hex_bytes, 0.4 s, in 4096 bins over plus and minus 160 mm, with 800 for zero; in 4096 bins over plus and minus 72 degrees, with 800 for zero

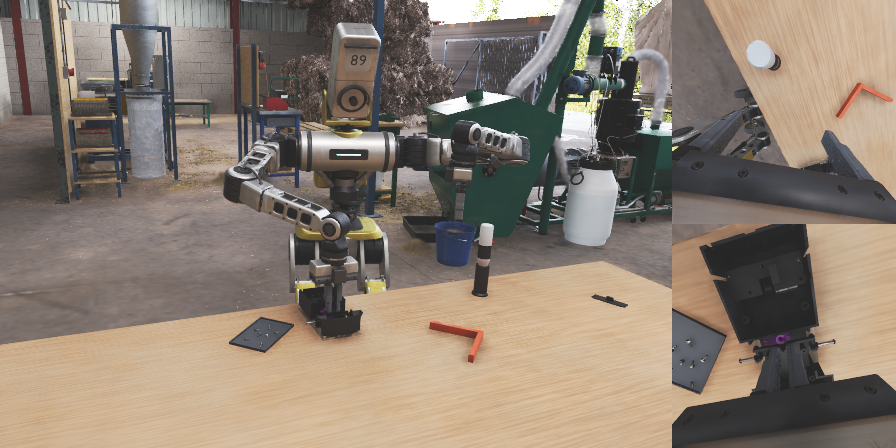R 9 589 1287, 0 100 0, 93 0 37, 11. L 348 381 1485, 0 100 1, -23 1 -97, 110. Base. Camera 643, 1 28 96, 100 -3 0

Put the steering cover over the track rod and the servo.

9145E16D280280D9D3E5B800800800800800800000800800800
